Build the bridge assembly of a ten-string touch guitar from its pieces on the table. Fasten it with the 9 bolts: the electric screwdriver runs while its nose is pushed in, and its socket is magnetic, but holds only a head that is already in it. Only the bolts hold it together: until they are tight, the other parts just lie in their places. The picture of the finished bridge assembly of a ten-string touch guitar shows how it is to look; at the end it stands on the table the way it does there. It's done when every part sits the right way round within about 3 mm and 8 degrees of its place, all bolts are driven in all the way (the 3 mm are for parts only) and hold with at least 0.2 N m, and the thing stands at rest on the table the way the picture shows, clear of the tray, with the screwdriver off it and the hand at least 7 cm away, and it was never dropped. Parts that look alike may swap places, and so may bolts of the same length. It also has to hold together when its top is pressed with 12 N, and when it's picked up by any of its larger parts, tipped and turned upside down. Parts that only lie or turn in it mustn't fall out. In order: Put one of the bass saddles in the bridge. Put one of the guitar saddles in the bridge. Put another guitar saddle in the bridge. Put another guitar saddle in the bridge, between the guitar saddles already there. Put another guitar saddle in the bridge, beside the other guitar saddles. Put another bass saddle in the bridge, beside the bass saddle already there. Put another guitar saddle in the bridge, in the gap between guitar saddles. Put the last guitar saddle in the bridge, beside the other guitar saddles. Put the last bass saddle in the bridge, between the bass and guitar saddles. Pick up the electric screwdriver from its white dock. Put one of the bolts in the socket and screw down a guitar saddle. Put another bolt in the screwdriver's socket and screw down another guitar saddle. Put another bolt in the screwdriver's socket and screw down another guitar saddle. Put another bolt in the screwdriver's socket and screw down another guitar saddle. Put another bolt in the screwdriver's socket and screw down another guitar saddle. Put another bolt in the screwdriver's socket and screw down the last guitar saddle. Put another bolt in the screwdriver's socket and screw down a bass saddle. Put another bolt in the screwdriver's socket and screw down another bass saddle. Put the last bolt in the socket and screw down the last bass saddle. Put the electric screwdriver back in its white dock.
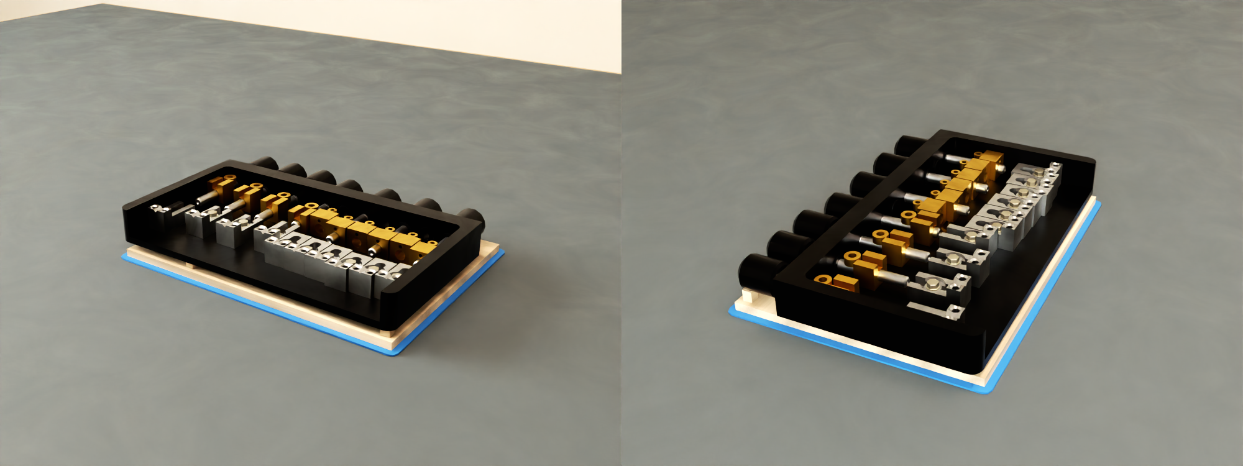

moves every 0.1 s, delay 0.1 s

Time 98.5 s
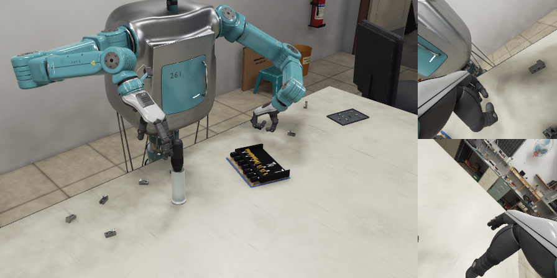C528 R471633503500600500566500425096t515488623i521606624m504606625e387600545 L557696637501600500588500453006t517469606i518437608m507457574e583640692

L524502503503499491500
L535501504504499487500
L541501505505498484500
L542503505506498483500
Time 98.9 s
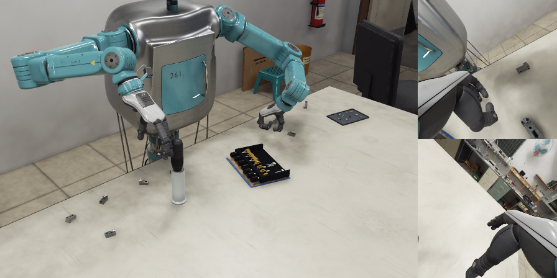C528 R471633503500600500566500425096t515488623i521606624m504606625e387600545 L565696638509600503588493454006t517469606i518437608m507457574e584639692

L538505504505498484500
L524505502503499490500
L510506500
L502506499
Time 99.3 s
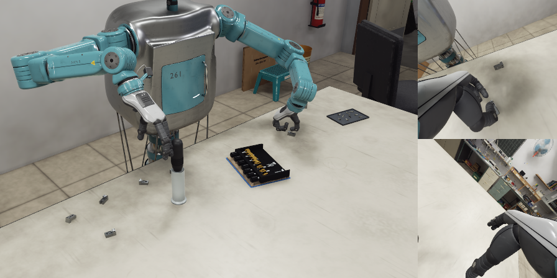C528 R471633503500600500566500425096t515488623i521606624m504606625e387600545 L583698640531594511586476455006t517469606i518437608m507457574e586636690

L499506499
L499505499
hold
L500501500
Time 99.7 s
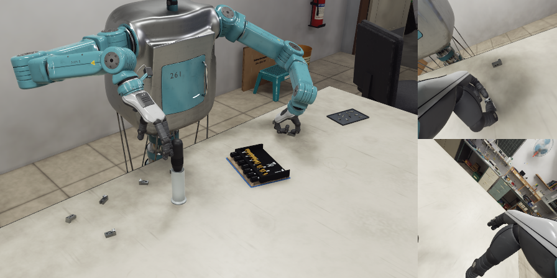C528 R471633503500600500566500425096t515488623i521606624m504606625e387600545 L583701640532594511586476455006t517469606i518437608m507457574e585637689

Lt500498500i500502500
L500501500t500498499i500502499
Lt500496498i500504498m500500497
Lt501495498i501505498
Lm500500497
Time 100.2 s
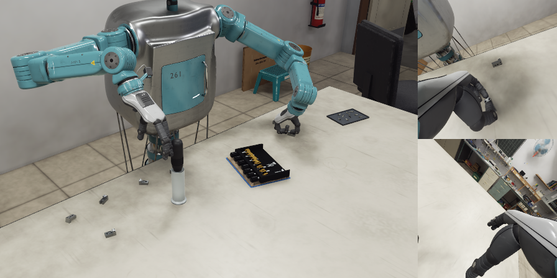C528 R471633503500600500566500425096t515488623i521606624m504606625e387600545 L583701640532594511586476455003t518466605i518440607m507457572e585637689

Lt500497499i500503499m500500497
Lt500497499i500503499m500500497
Lm500500497
Lm500500497
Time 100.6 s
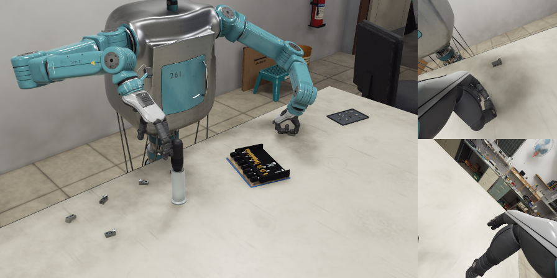C528 R471633503500600500566500425096t515488623i521606624m504606625e387600545 L583701640532594511586476455000t518463604i519443606m507457569e585637689

Lt500497500i501504499m500500497
Lm500500497
hold
Lt500497499i501504498m500499498
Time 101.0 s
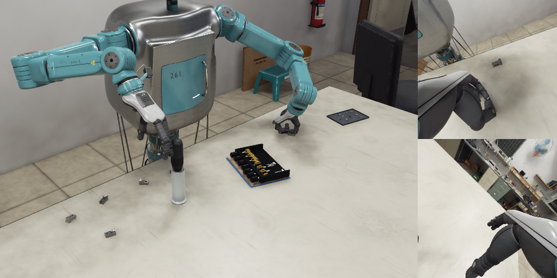C528 R471633503500600500566500425096t515488623i521606624m504606625e387600545 L583701640532594511586476455000t518462605i519443607m507457565e585637689

hold
hold
Li500505498m500499499
hold
L500499500
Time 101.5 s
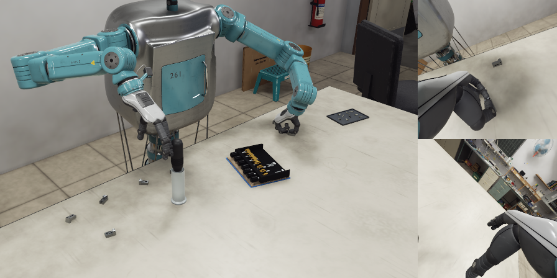C528 R471633503500600500566500425096t515488623i521606624m504606625e387600545 L583701640532594511586476455000t518462605i519443607m507456563e585637689

L500493499
L499488496500495500500t500496499
L497486492500483500500
L496487488501473500500
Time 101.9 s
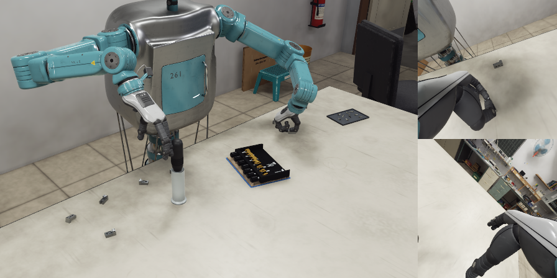C528 R471633503500600500566500425096t515488623i521606624m504606625e387600545 L583698639532594511587476457000t518462605i519444607m507455563e585637689

L495488485501468500500i501505497
L495489484500467500500
L494490484500467500500
L494491484500467500500
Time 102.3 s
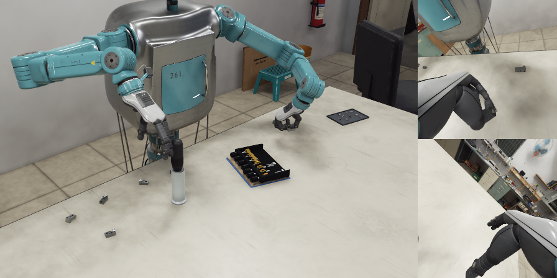C528 R471633503500600500566500425096t515488623i521606624m504606625e387600545 L581693634524594525597476498000t518462605i519444607m507455563e585637688

L494492484500467500500
L494493484500467500500e501498506
L493494484500468500500
L494495484500468500500
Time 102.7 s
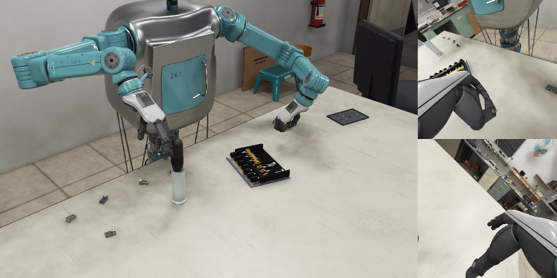C528 R471633503500600500566500425096t515488623i521606624m504606625e387600545 L578689627509594533586476544000t518462605i519444607m507455563e585637689

L494496484500467501500
L494497484500467501500
L494497484500467500500
L494497484500467500500
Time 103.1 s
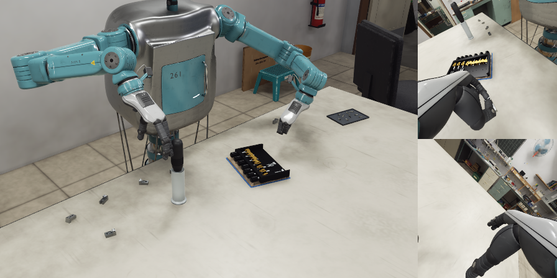C528 R471633503500600500566500425096t515488623i521606624m504606625e387600545 L575687621492594534556476579000t518462605i519444607m507455563e585638692

L494497484500467501500
L493498484500467501500
L493498484500467500500
L493499485500467500500
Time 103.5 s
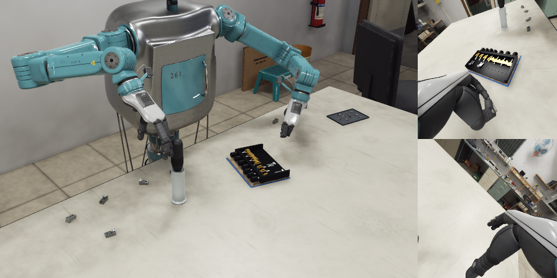C528 R471633503500600500566500425096t515488623i521606624m504606625e387600545 L572686615478593529519475595000t518462605i519444607m507455563e584639695

L493499484499467501500
L493500485499467501500
L493500485500467500500
L492501485500467500500
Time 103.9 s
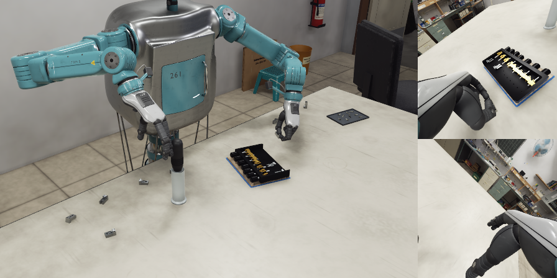C528 R471633503500600500566500425096t515488623i521606624m504606625e387600545 L568686607466593513467475591000t518462605i519444607m507455563e582642695

L492501484499467500500
L492501484499467501500
L491502485500467501500
L491502485500467500500i501505497e485516473
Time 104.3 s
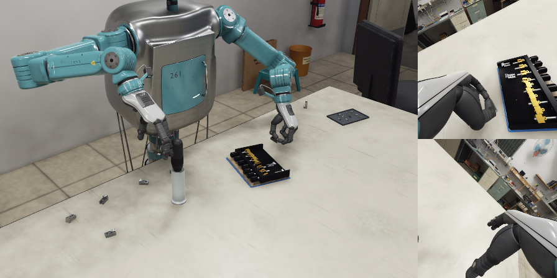C528 R471633503500600500566500425096t515488623i521606624m504606625e387600545 L565686600463593495428475565000t518462605i519444607m507455563e578649689

L491503485500467500500
L491504485500467500500
L490506485500467500500
L489506485500467500500
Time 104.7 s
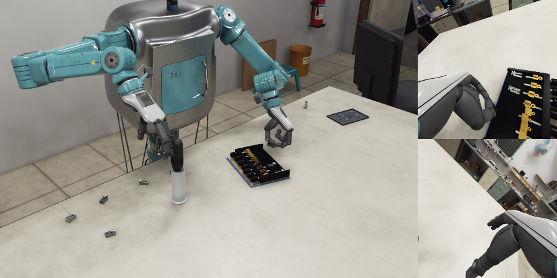C528 R471633503500600500566500425096t515488623i521606624m504606625e387600545 L561687593469593478406475524000t518462605i519444607m507455563e570656677

L489506485500467500500e474510466
L490506486500470499500
L493505489500476499500
L495504493500484500500
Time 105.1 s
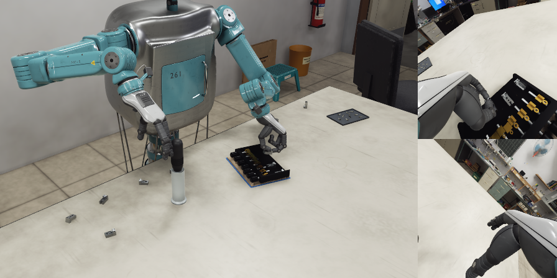C528 R471633503500600500566500425096t515488623i521606624m504606625e387600545 L557690586483593466406475478000t518462605i519444607m507455563e559661663

L498502497500492500500
hold
hold
hold
